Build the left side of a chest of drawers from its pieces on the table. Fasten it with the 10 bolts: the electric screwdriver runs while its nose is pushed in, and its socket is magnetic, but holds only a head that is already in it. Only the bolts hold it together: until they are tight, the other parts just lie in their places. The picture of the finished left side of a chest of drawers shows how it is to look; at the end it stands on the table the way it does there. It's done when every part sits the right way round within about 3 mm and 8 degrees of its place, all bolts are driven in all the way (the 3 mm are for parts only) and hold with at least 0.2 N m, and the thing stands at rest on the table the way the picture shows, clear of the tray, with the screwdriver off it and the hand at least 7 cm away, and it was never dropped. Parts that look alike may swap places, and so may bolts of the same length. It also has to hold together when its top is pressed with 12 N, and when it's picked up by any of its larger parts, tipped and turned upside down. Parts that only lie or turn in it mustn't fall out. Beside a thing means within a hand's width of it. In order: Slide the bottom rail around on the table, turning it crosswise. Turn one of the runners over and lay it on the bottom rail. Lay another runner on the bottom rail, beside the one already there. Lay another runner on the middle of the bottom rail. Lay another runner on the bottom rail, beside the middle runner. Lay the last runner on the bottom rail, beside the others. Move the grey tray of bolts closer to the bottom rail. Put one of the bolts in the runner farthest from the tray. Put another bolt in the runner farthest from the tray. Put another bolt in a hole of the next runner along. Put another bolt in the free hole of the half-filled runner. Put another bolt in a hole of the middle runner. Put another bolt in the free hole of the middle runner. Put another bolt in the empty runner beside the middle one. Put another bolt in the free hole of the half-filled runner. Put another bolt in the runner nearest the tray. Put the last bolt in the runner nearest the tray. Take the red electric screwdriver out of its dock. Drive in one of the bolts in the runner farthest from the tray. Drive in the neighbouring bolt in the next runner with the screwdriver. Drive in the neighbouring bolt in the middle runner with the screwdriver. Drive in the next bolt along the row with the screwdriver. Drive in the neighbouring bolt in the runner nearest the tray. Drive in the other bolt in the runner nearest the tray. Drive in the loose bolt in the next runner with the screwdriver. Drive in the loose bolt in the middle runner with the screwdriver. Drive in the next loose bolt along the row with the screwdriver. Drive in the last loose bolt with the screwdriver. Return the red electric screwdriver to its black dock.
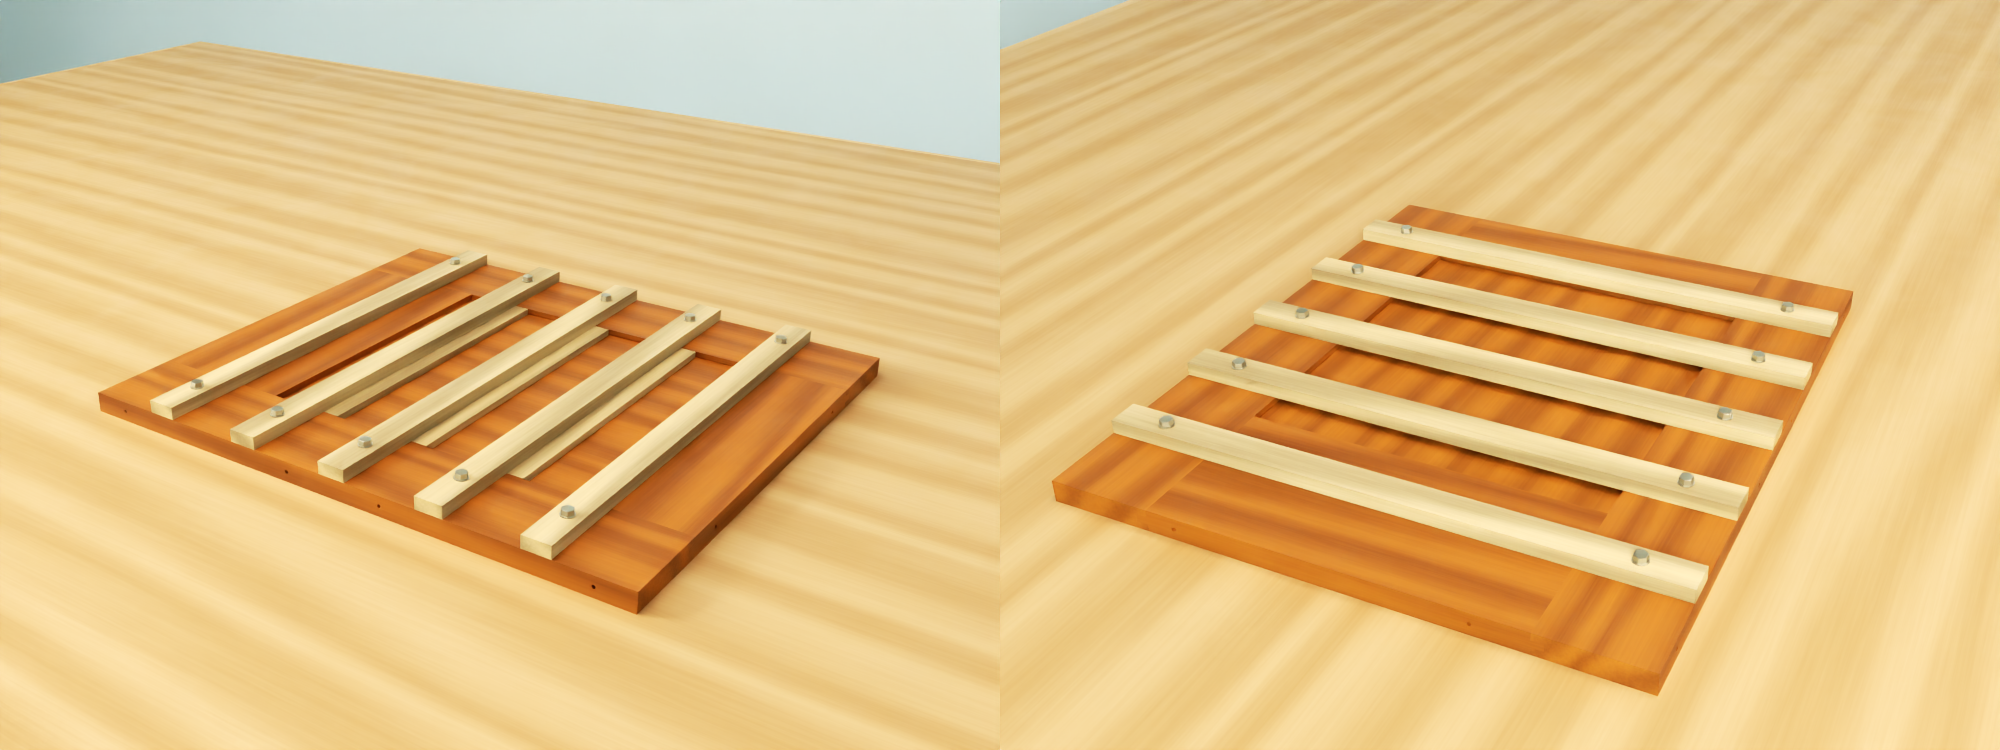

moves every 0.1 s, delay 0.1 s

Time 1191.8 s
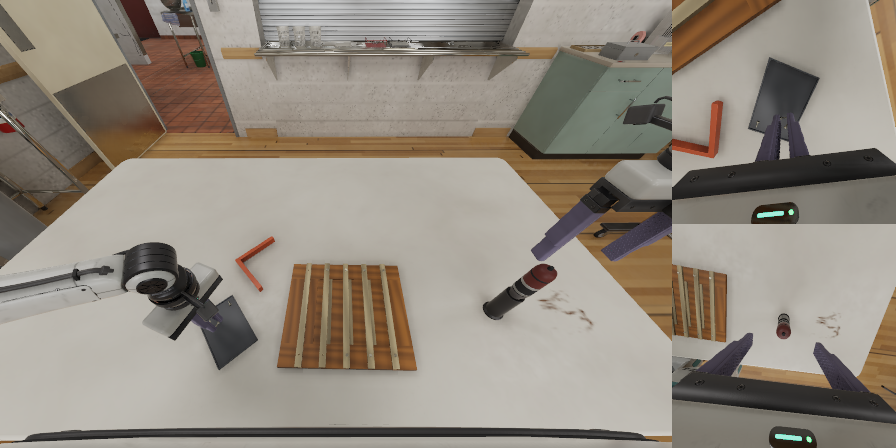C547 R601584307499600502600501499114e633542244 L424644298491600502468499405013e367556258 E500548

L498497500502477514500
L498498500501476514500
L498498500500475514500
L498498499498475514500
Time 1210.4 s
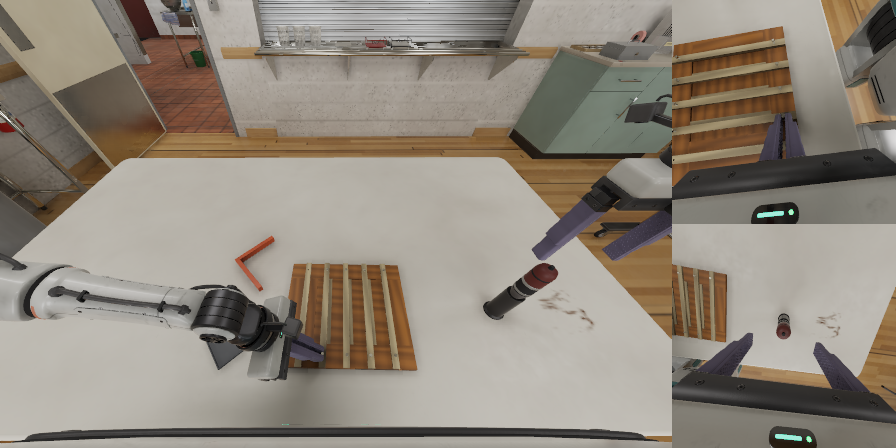C547 R601584307499600502600501499114e633542244 L487646282548588498497499400006e385562281 E500548

hold
hold
hold
hold
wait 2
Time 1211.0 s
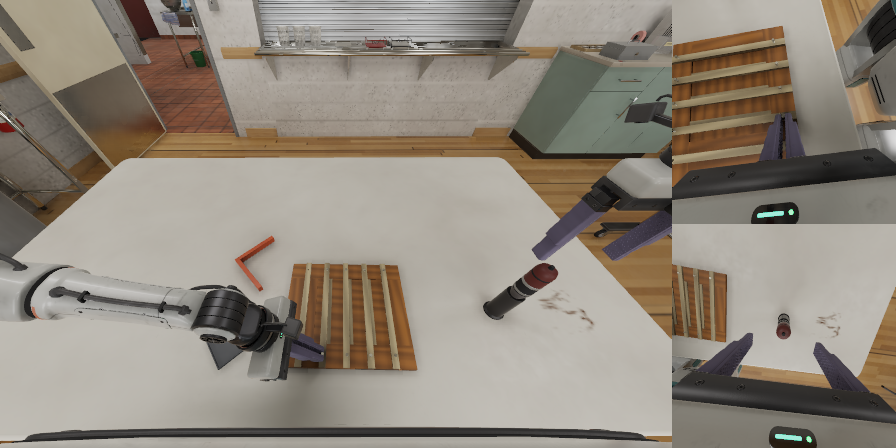C547 R601584307499600502600501499114e633542244 L487646282548588498497499400006e385562281 E500548

hold
hold
L500501500500500500514
L500501500500500500506
hold
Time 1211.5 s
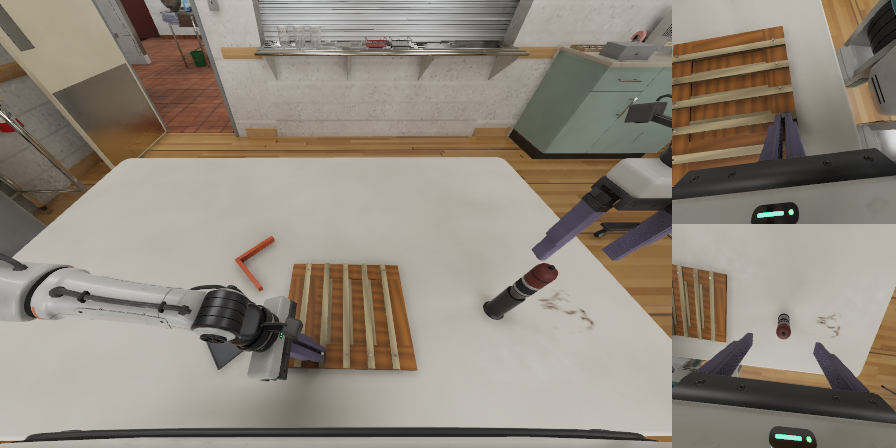C547 R601584307499600502600501499114e633542244 L487646282548588498497499400006e385562281 E500548

hold
hold
hold
hold
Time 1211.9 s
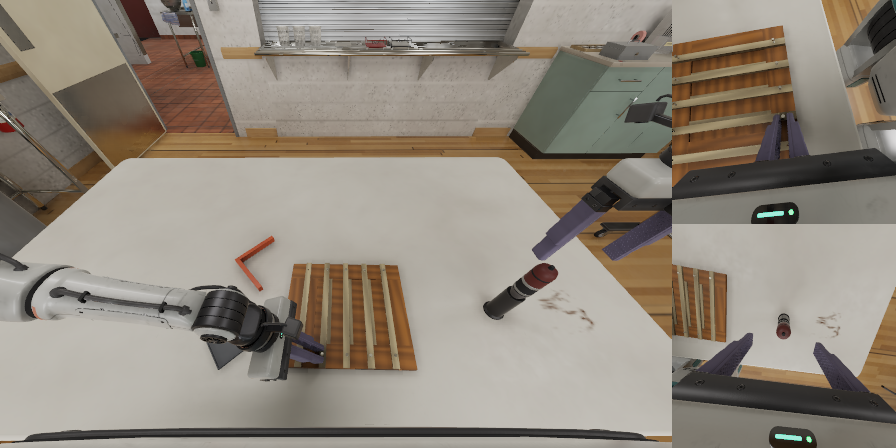C547 R601584307499600502600501499114e633542244 L487646282548588498497499400012e385562281 E500548

L500497500
L500493500
L498489501500498501500
L494487502500495503500
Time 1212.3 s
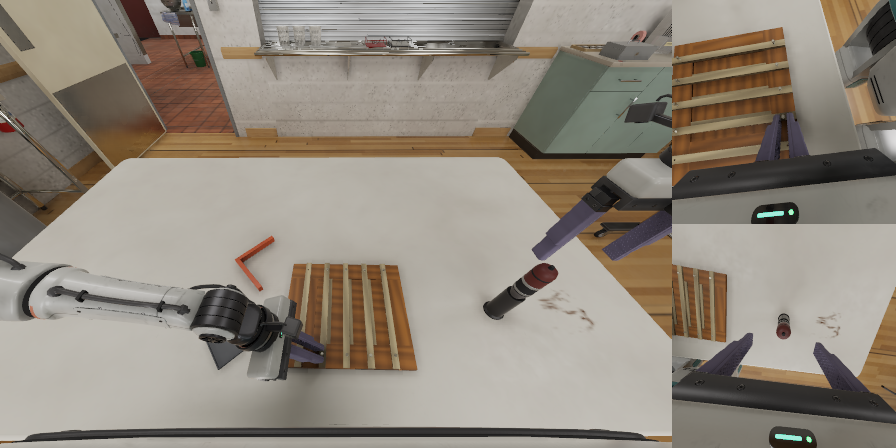C547 R601584307499600502600501499114e633542244 L487644282548588498497499400012e384561281 E500548

L488487502499490506500
L482489503499485510500
L476492504498481513500
L474494504496478515500e507494509
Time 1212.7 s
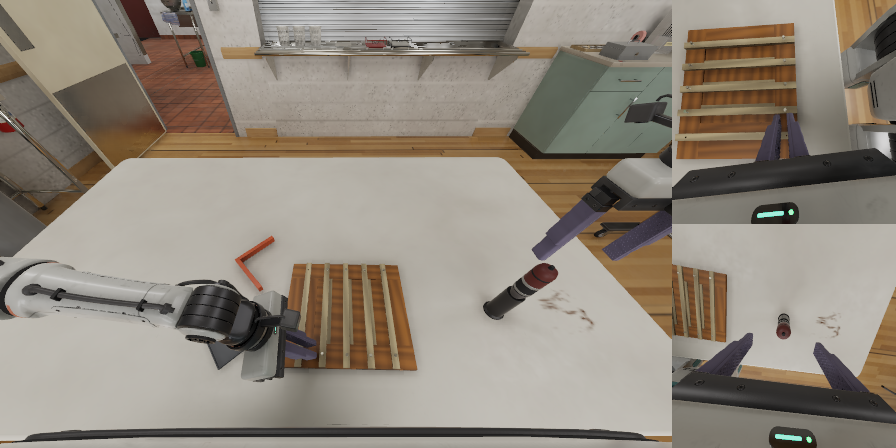C547 R601584307499600502600501499114e633542244 L481639283538593505515499401012e383559281 E500548

L472495504495477515500
L472495505494477515500
L474496504493477514500
L475497504492478513500
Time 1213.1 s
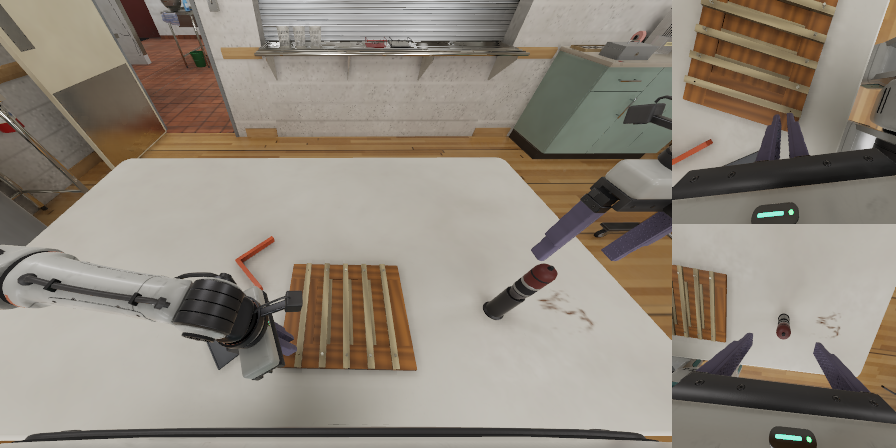C547 R601584307499600502600501499114e633542244 L470637285517598507545498411012e386557283 E500548

L475497504491479512500
L474498504490478511500
L474499505488477511500e499493501
L474499505487477510500
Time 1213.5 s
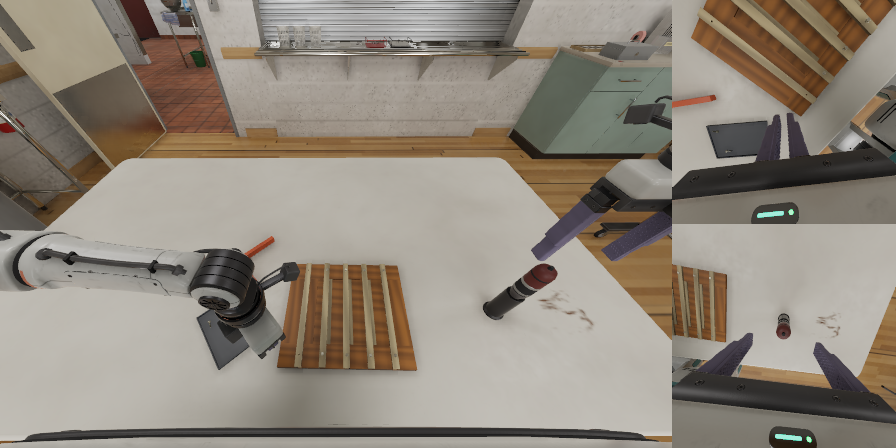C547 R601584307499600502600501499114e633541243 L457636287497600493575498434012e387555285 E500548

L474500506487477508500
L473501506487477507500
L474502507486478506500
L476502507486479505500
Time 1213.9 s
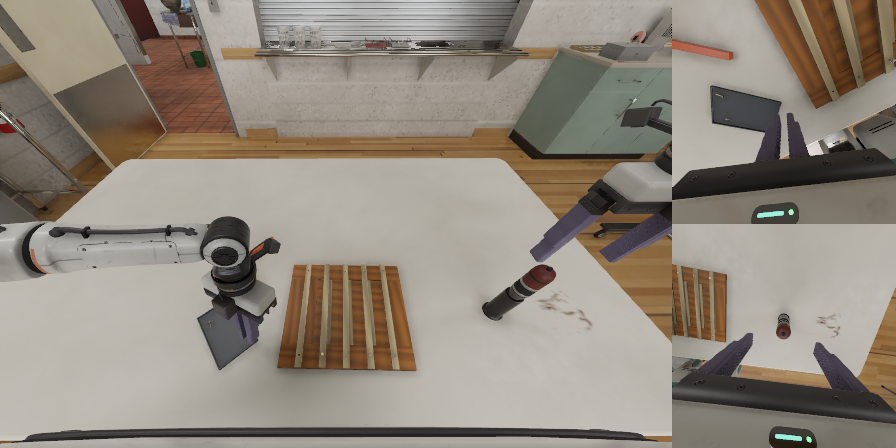C547 R601585307499600502600501499114e633542243 L447636289492596474592497461012e385554283 E500548

L476503506486479504500
L475504507486478502500
L474505507486477501500
L474506507485477500500
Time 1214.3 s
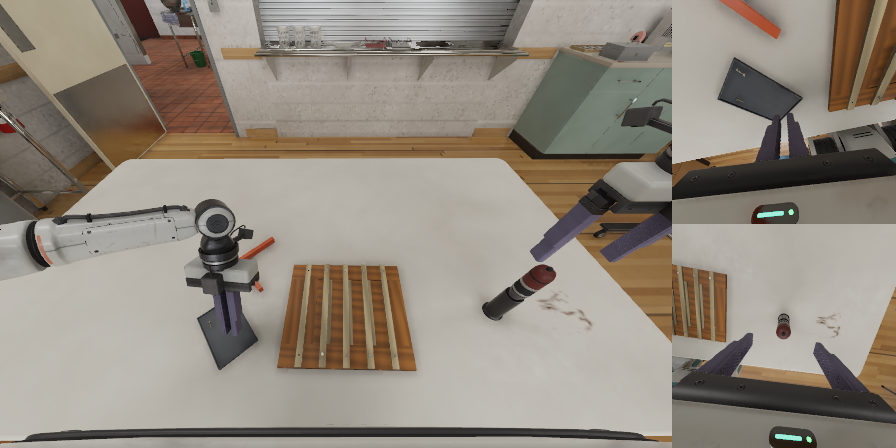C547 R601585307499600502600501499114e633542243 L437638292499587451600497494012e382556281 E500548

L474507508485477498500
L474507508485477497500
L475506508487479497500
L478506507489481496500
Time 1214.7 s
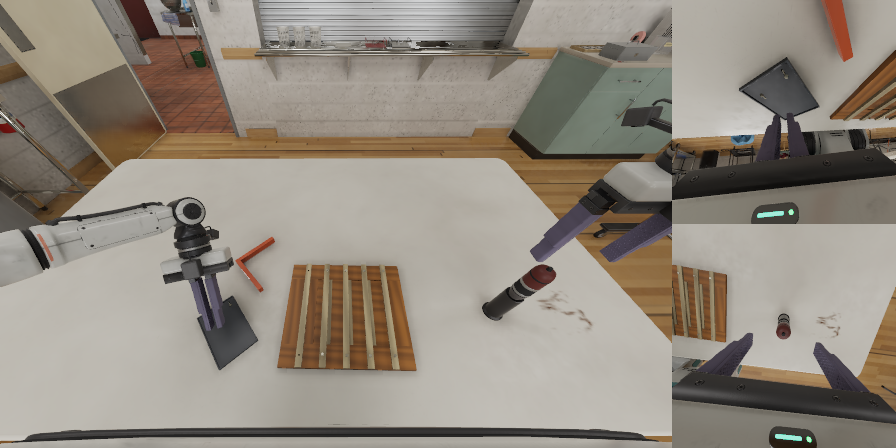C547 R601585307499600502600501499114e633542243 L425641296522573436595498530012e381560278 E500548

L483505505491485496500
L487504504494490498500
L493502502497495499500
hold
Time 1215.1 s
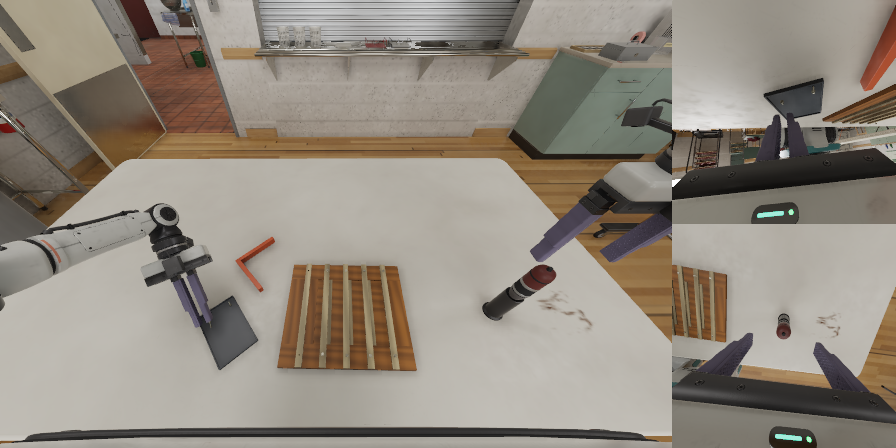C547 R601585307499600502600501499114e633542243 L417643298542562433585498552012e383565278 E500548

hold
hold
L499500501
hold
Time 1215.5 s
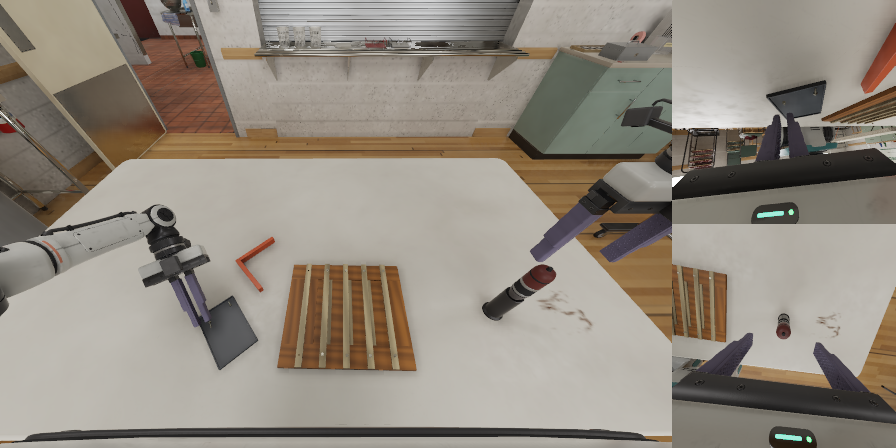C547 R601585307499600502600501499114e633542243 L416643298542562433585498552012e383565278 E500548

hold
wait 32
L500501500
L501504500
L502507501
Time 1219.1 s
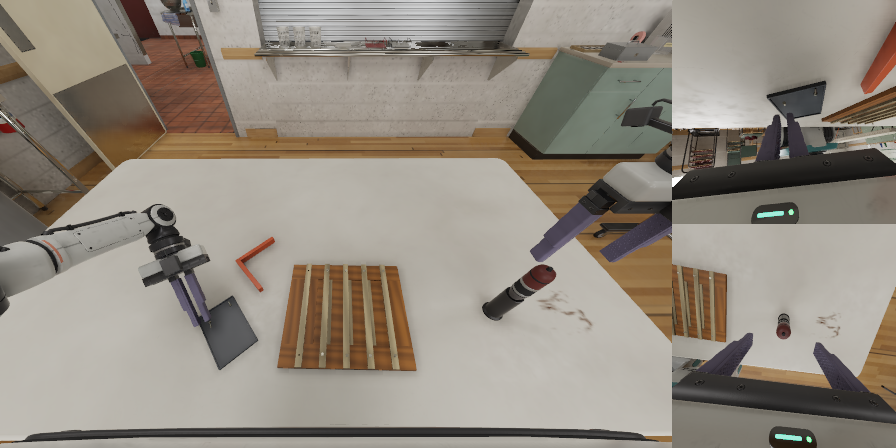C547 R601585307499600502600501499114e633542243 L416643298542562433585498552012e384565278 E500548

L502510501
L502511501
L501509501
L500506501
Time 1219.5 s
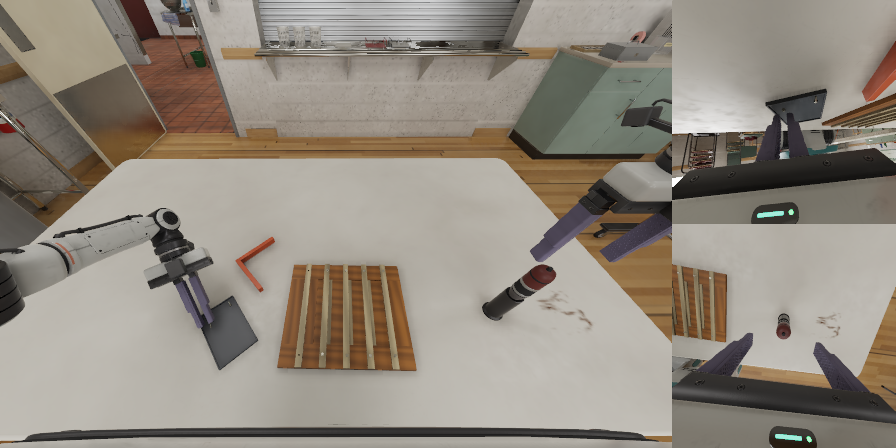C547 R601585307499600502600501499114e633542243 L417647299542561433585498552012e386568279 E500548

L500504501
hold
L500501500
hold
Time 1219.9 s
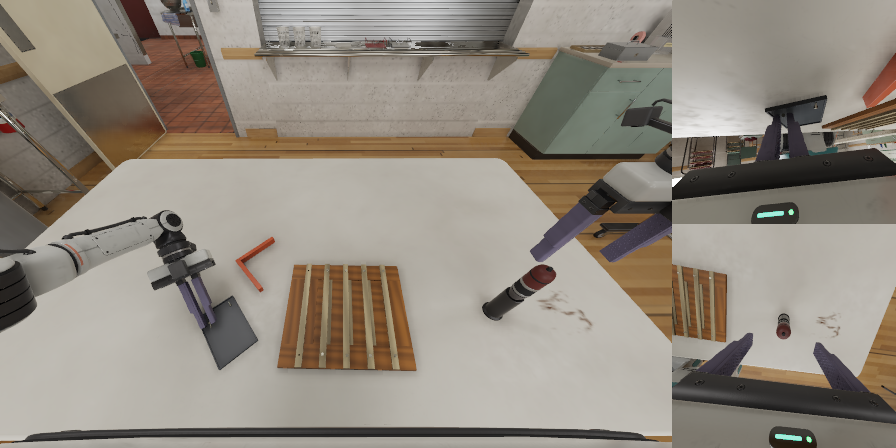C547 R601585307499600502600501499114e633542243 L417649299542562433585498552012e387569280 E500548

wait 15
L500500500500499500488
hold
L500500500500500500500
hold
hold
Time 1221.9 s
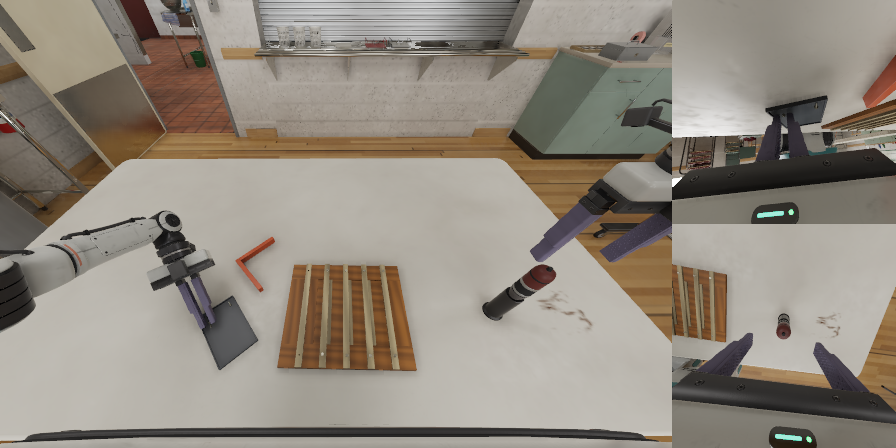C547 R601585307499600502600501499114e633542243 L417649299543562434585498553012e387569280 E500548

hold
hold
hold
L501499500
L501495500
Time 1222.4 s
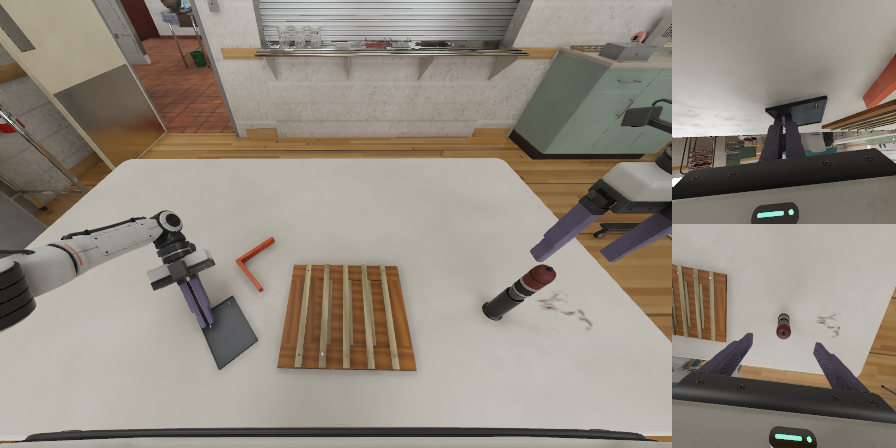C547 R601585307499600502600501499114e633542243 L417649299542562434585498553006e387569280 E500548

L501490501501501501500
L503487502502504501500
L508486504505508502500
L513487507508514504500
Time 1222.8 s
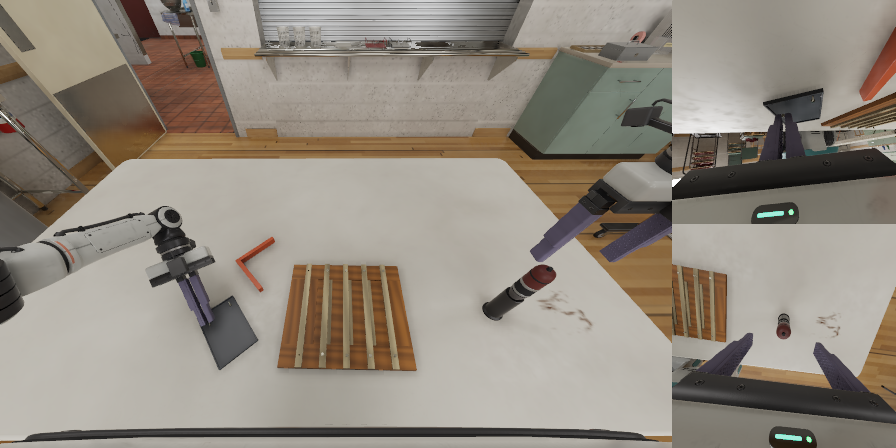C547 R601585307499600502600501499114e633542243 L418644300539564434587498549006e385565279 E500548

L517489510511519504500
L520492511513521504500
L521494512514522504500e507486512
L521495512515523502500
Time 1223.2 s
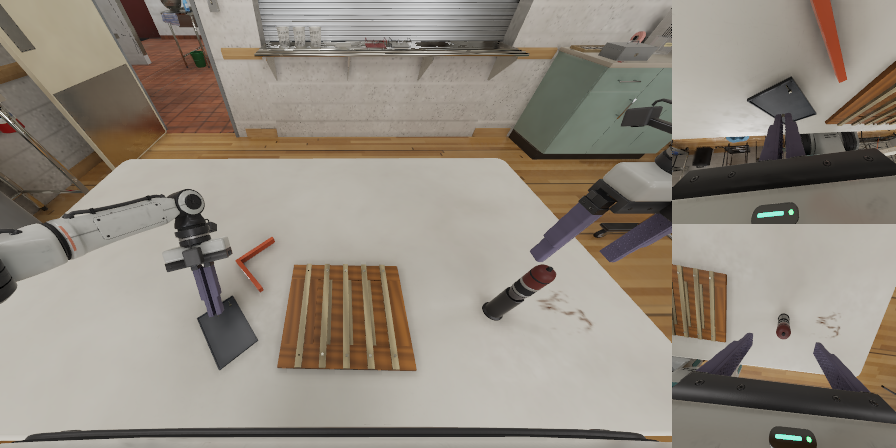C547 R601585307499600502600501499114e633542243 L425640303519575437597498526006e386561282 E500548

L521495512515523500500
L520495512515521499500
L519496512514521498500
L520496513514522497500
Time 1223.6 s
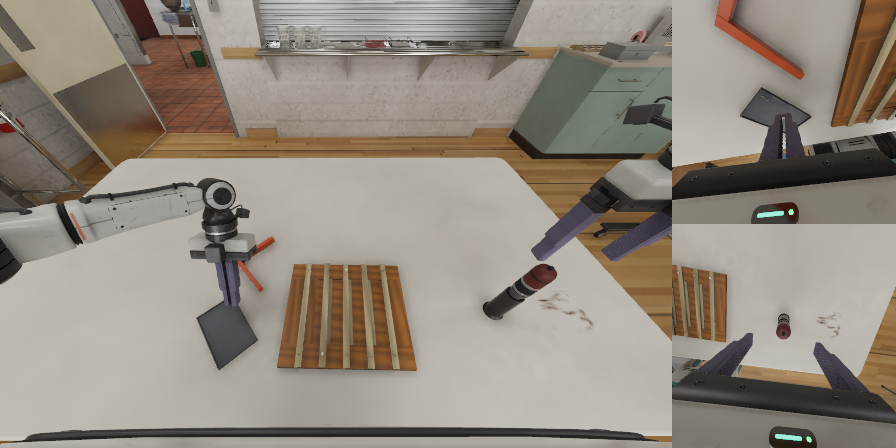C547 R601584307499600502600501499114e633542244 L434637309498588453600498492006e389556287 E500548

L521498513515523496500
L521498513515523495500
L520499514514523493500e500494501
L521500515513523492500
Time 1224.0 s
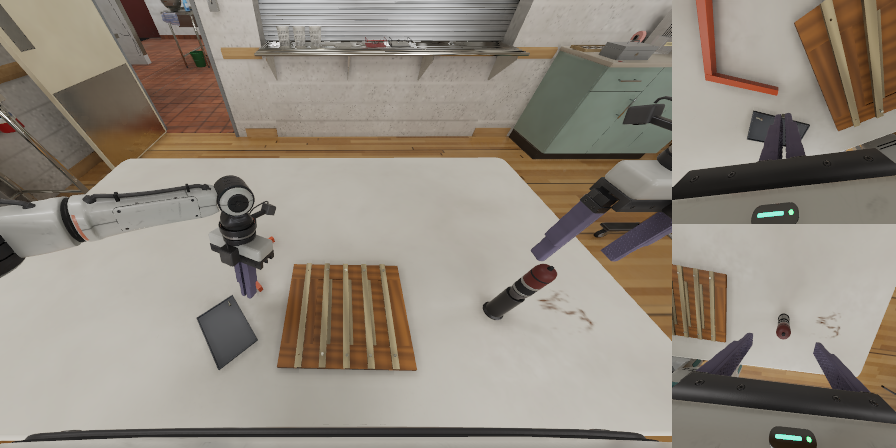C547 R601585307499600502600501499114e633542244 L445636315491597479589498454006e391553288 E500548

L520501514512522491500
L520502514511521490500
L519502514510521489500
L520503515509522488500
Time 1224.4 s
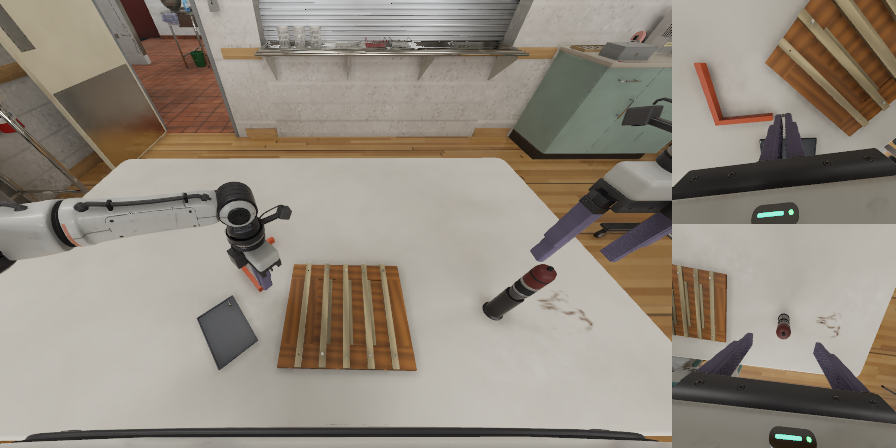C547 R601585307499600502600501499114e633542243 L452636321499600497571498429006e389553288 E500548

L522504516509523487500
L522504517508523486500
L522505516507523486500e497505496
L523505516506523485500
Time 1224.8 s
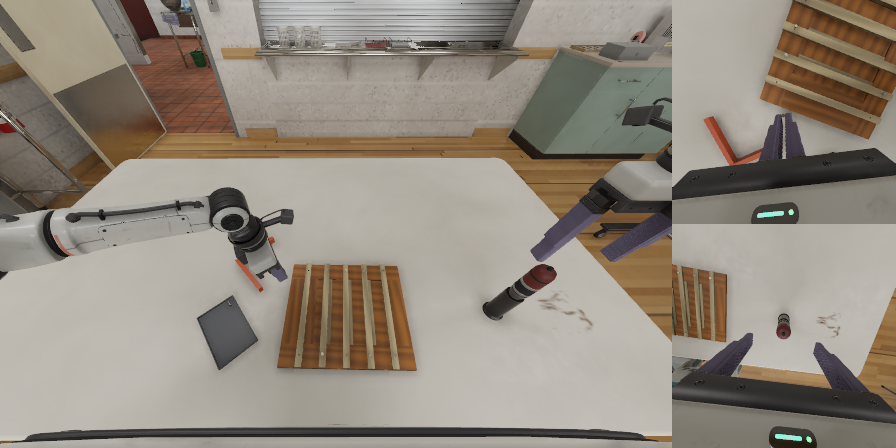C547 R601585307499600502600501499114e633542243 L463638328522597506538498407006e387556285 E500548

L522505515504522485500
L520505514503520487500
L516504511502516489500
L511503508502512492500
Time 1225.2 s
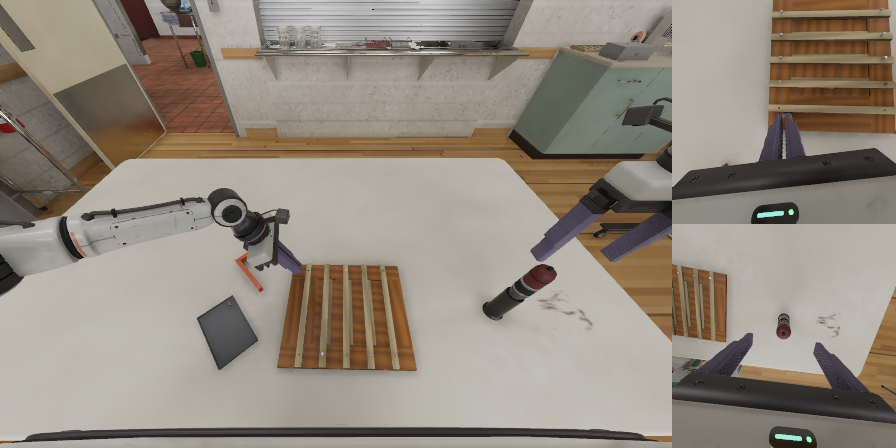C547 R601585307499600502600501499114e633542243 L472640335543590501507498400006e390561285 E500548

L507502505501507495500
hold
hold
hold
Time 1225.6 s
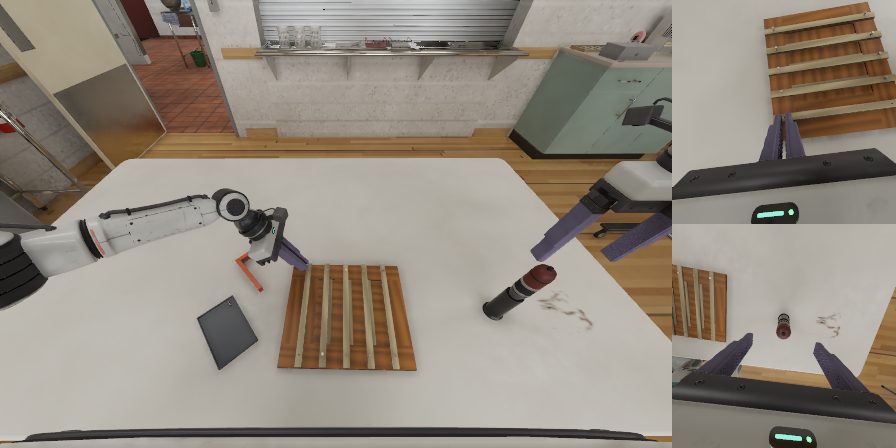C547 R601585307499600502600501499114e633542243 L475641337548588498498499400006e391563286 E500548

hold
L500500500500501500500
hold
hold
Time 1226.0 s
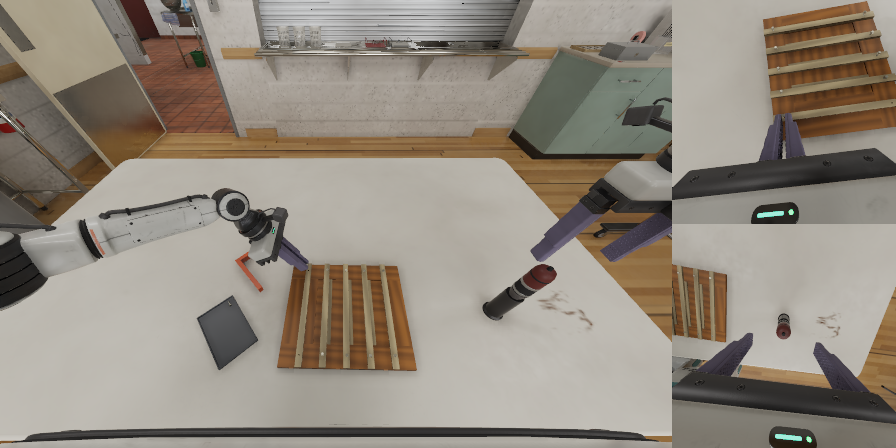C547 R601585307499600502600501499114e633542243 L474641337548588498497499400006e391563286 E500548

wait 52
L500501500
L501504500
L501506500
L500507501
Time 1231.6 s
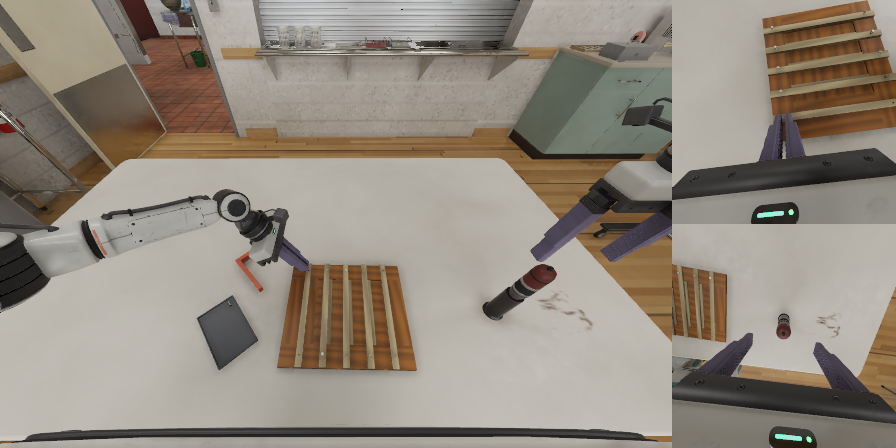C547 R601585307499600502600501499114e633542243 L475642337548588498497499400006e391564286 E500548

L500506501
L500505500
L500504500
hold
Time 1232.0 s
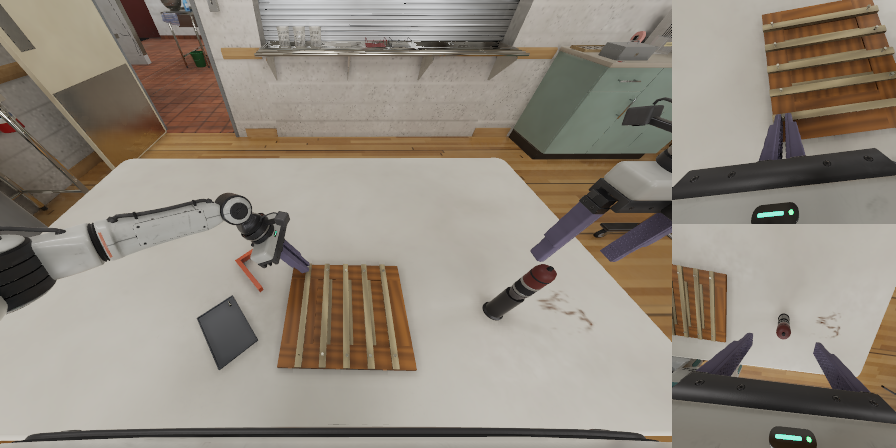C547 R601585307499600502600501499114e633542243 L475645337548588498497499400006e392565286 E500548

L500502500
L500502500
L500502500
L500503500
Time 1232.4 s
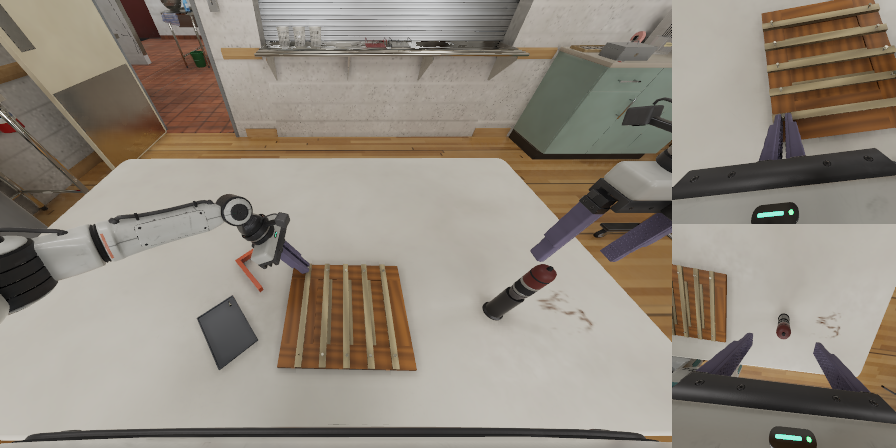C547 R601585307499600502600501499114e633542244 L475645337548588498497499400006e392565286 E500548

L500504499
L500505499
hold
hold
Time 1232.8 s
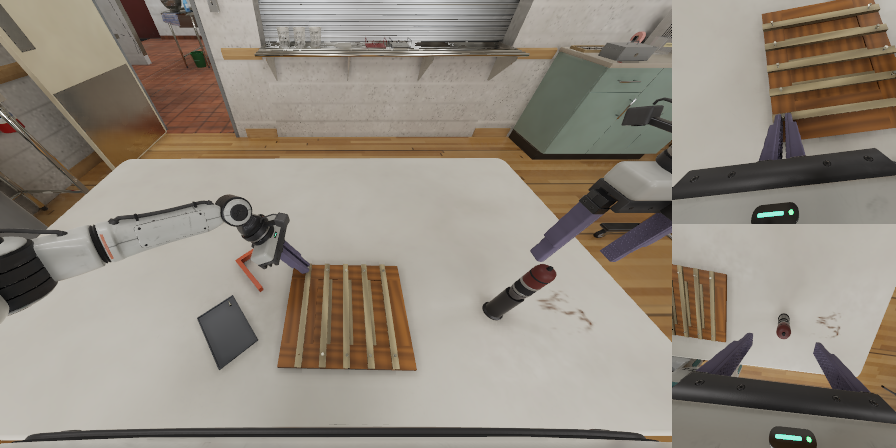C547 R601585307499600502600501499114e633542244 L475645337549587498497500400006e392566286 E500548

L500505499500500501500
hold
hold
hold
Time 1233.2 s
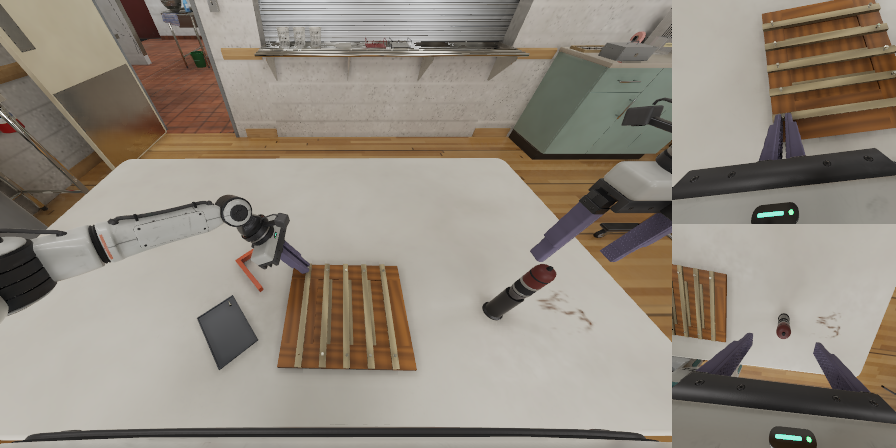C547 R601585307499600502600501499114e633542244 L475645337548587499497500400006e392565286 E500548

hold
hold
hold
hold
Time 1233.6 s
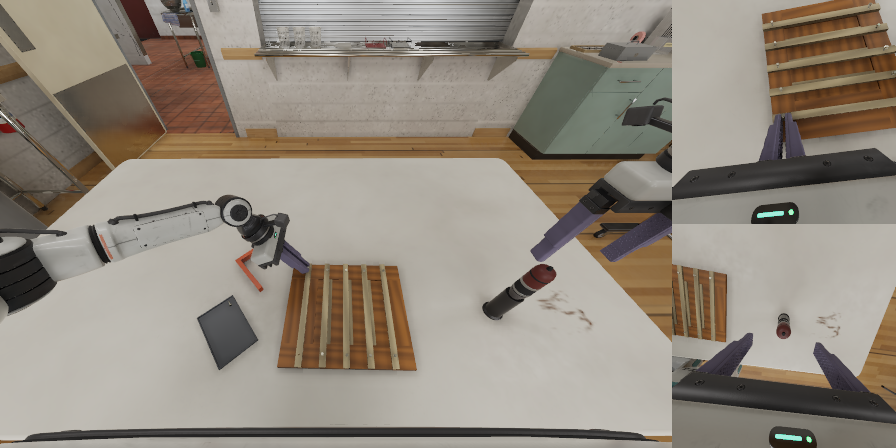C547 R601585307499600502600501499114e633542244 L475645337549587499497500400006e392565286 E500548

hold
hold
hold
hold
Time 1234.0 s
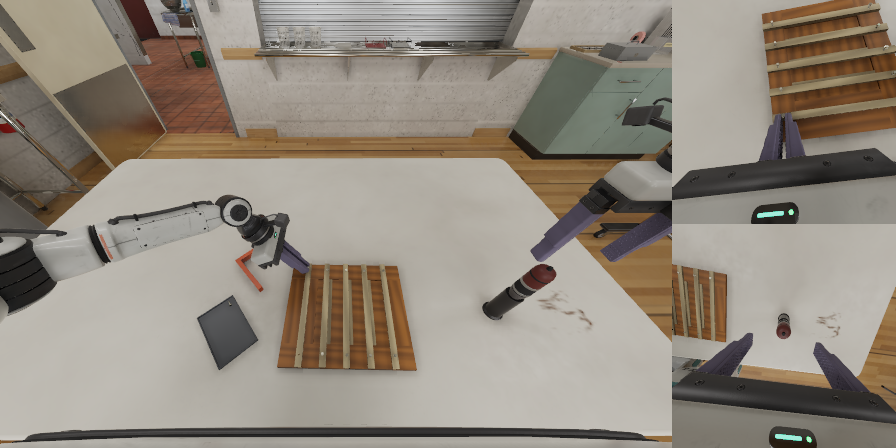C547 R601585307499600502600501499114e633542244 L475645337549587499497500400006e392565286 E500548

hold
hold
hold
hold
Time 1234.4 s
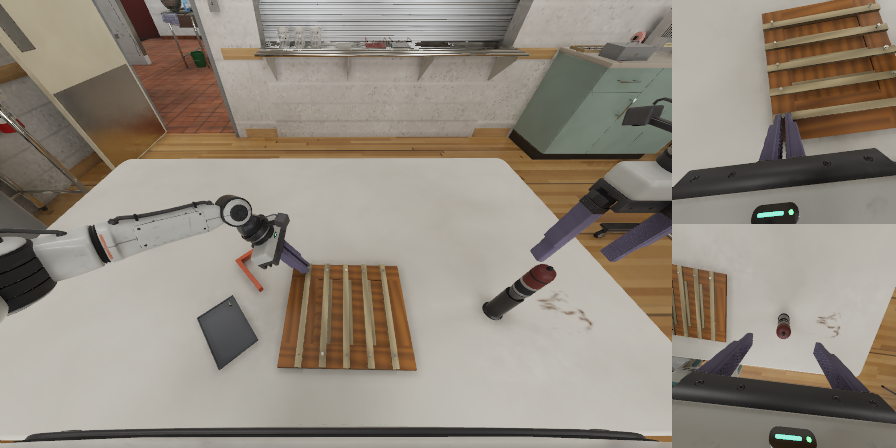C547 R601585307499600502600501499114e633542244 L475645337549587499497500400006e392565286 E500548

hold
hold
hold
hold
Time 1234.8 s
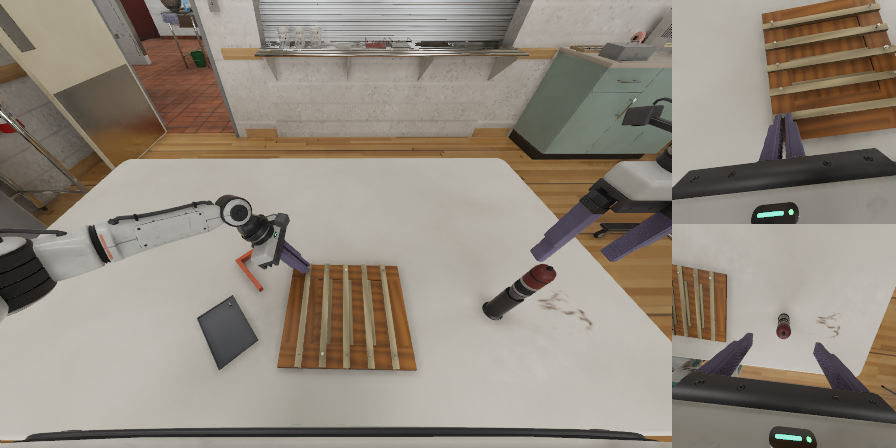C547 R601585307499600502600501499114e633542244 L475645337549587499497500400006e392565286 E500548

hold
hold
hold
hold
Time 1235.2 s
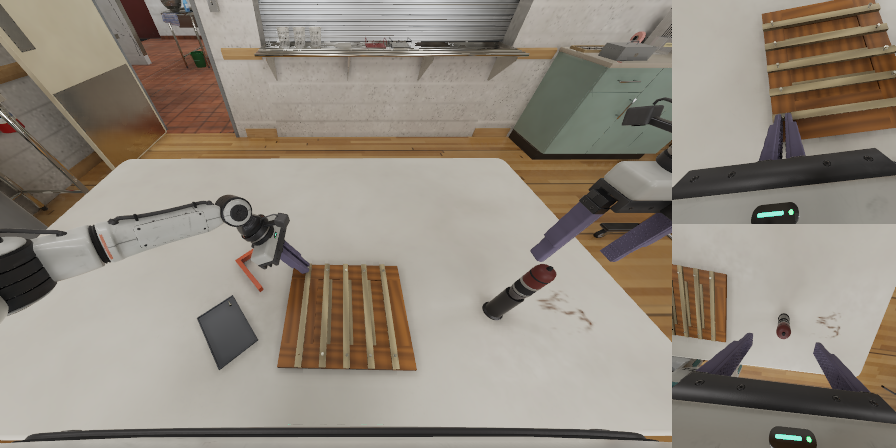C547 R601585307499600502600501499114e633542244 L475645337549587499497500400006e392565286 E500548

hold
hold
hold
hold
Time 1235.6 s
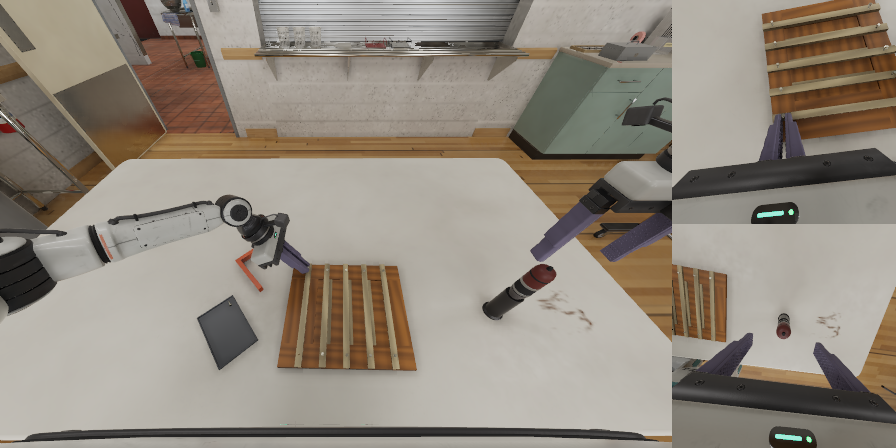C547 R601585307499600502600501499114e633542244 L475645337549587499497500400006e392565286 E500548

hold
hold
hold
hold
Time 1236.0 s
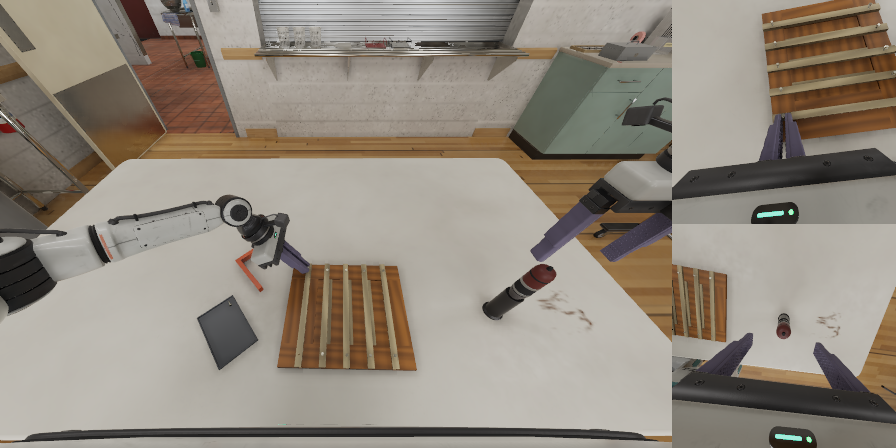C547 R601585307499600502600501499114e633542244 L475645337549587499497500400006e392565286 E500548

hold
hold
hold
hold
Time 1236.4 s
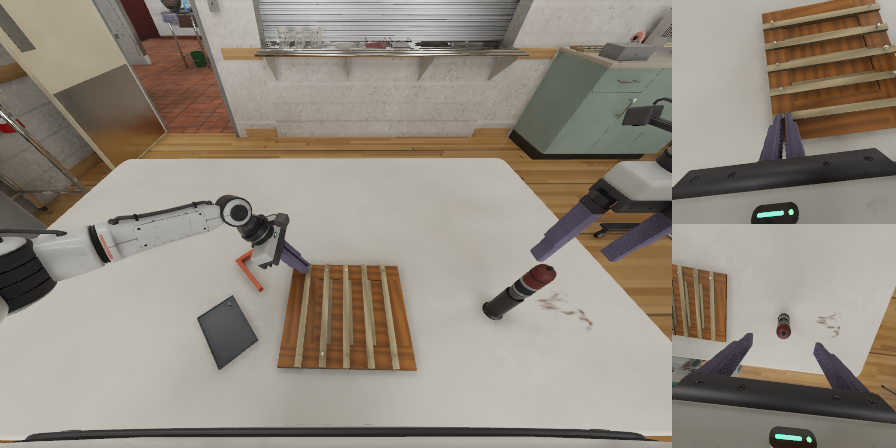C547 R601585307499600502600501499114e633542244 L475645337549587499497500400006e392565286 E500548

hold
hold
hold
hold
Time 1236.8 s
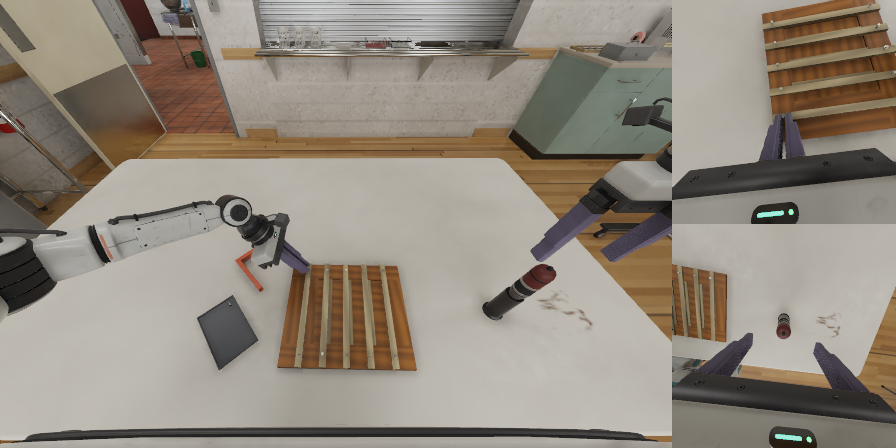C547 R601585307499600502600501499114e633542244 L475645337549587499497500400006e392565286 E500548

hold
hold
hold
hold
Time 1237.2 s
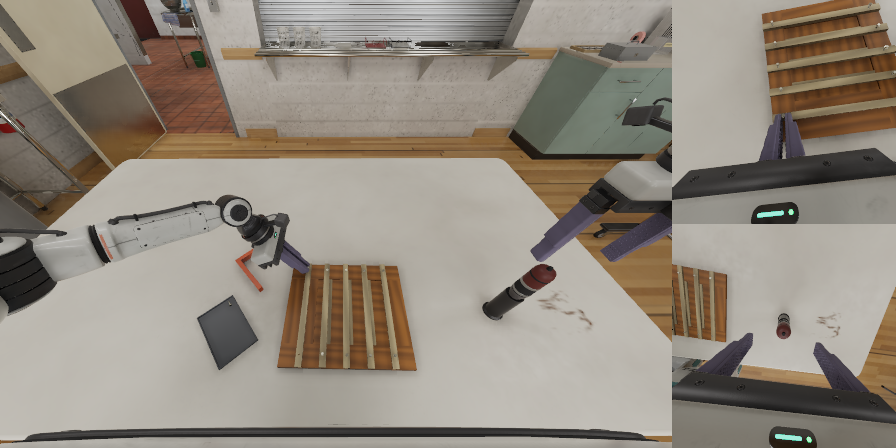C547 R601585307499600502600501499114e633542244 L475645337549587499497500400006e392565286 E500548

hold
hold
L500504499
L500502499
L500500499
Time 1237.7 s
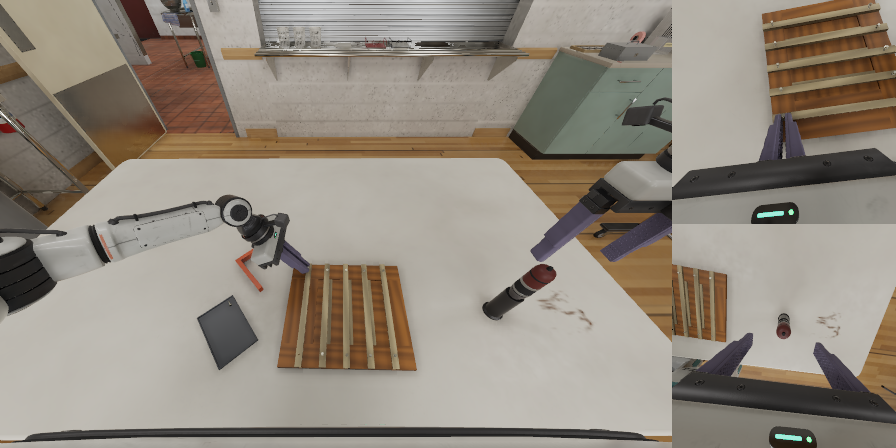C547 R601585307499600502600501499114e633542244 L475645337548588499497500400006e392565286 E500548

L500499499
L500498500
L500499500
hold
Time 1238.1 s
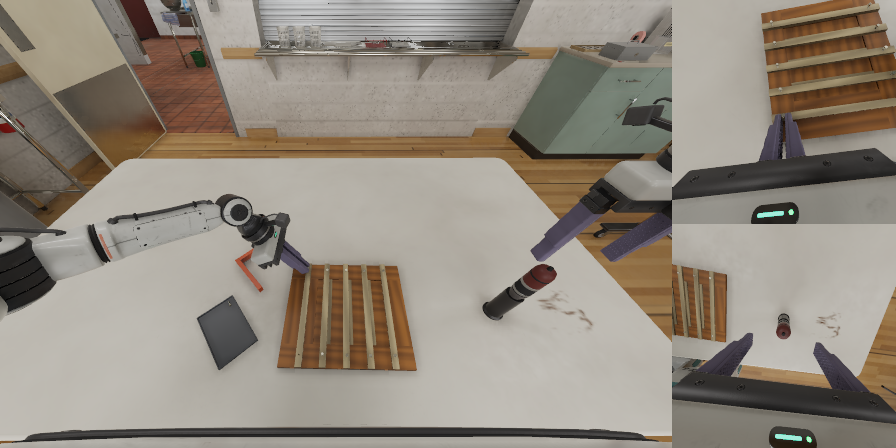C547 R601585307499600502600501499114e633542243 L475645337548588498497499400006e392565286 E500548

L499502500
L499502500
L500503500
hold
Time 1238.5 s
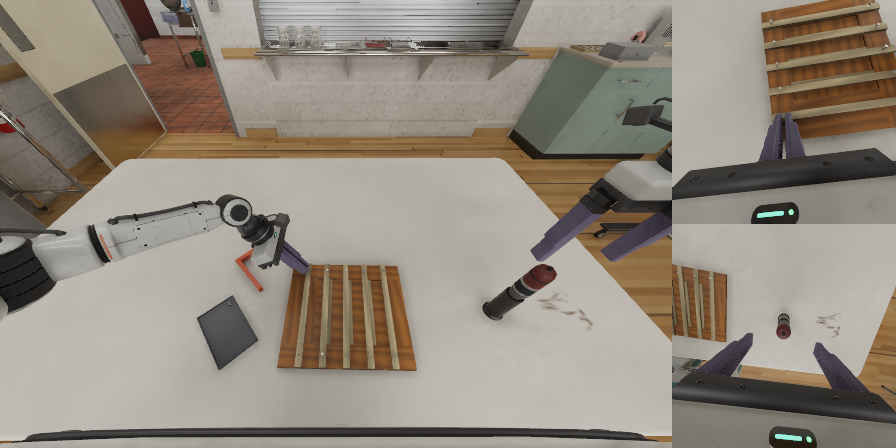C547 R601585307499600502600501499114e633542243 L475645337548588498497499400006e392565285 E500548

L500502500
L500502500
hold
hold
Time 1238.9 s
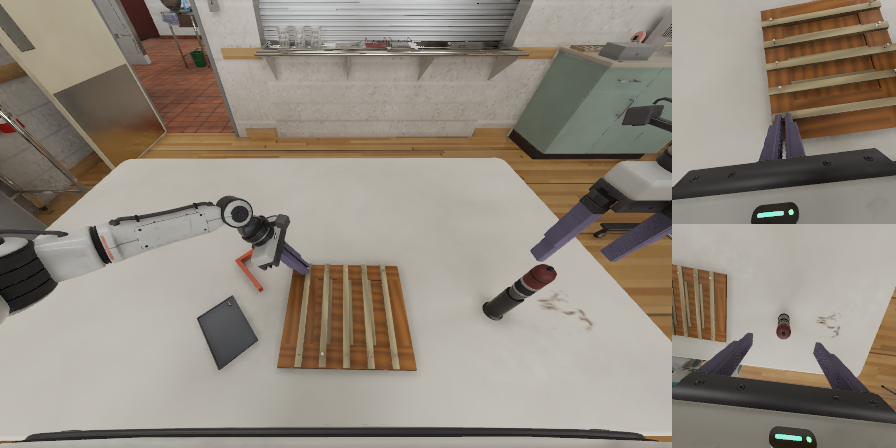C547 R601585307499600502600501499114e633542243 L475646337548588498497499400006e392566285 E500548

hold
hold
hold
hold
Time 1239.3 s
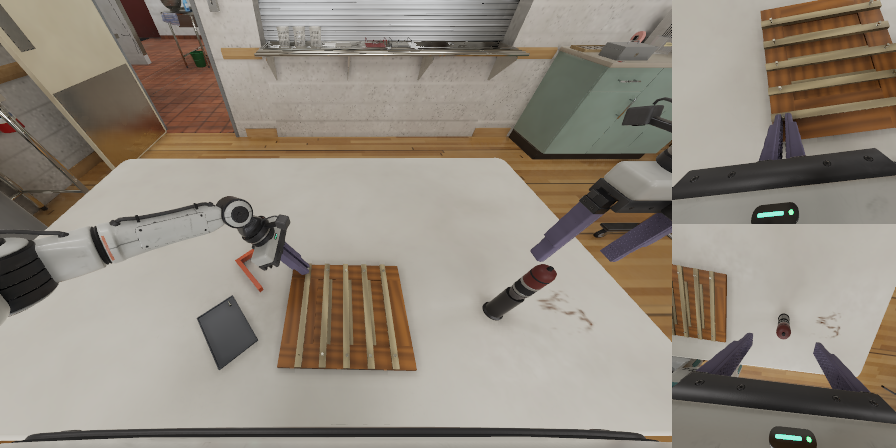C547 R601585307499600502600501499114e633542243 L475646337548588498497499400006e392566285 E500548

hold
hold
hold
hold
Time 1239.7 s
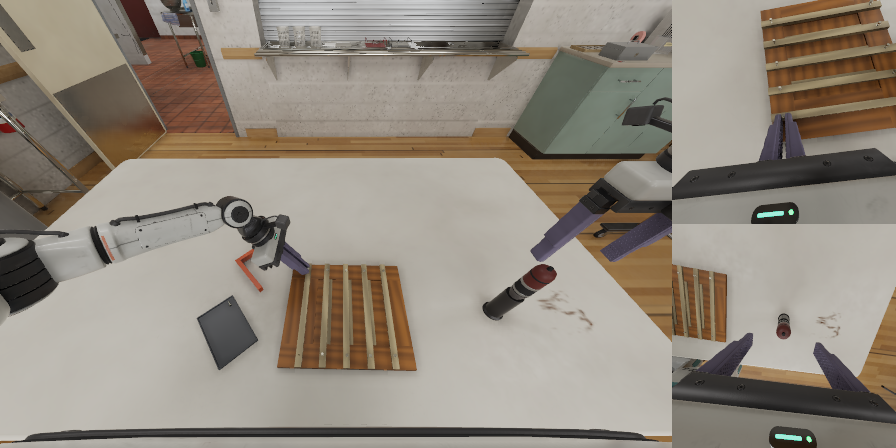C547 R601585307499600502600501499114e633542243 L475646337548588498497499400006e392566285 E500548

hold
hold
hold
hold
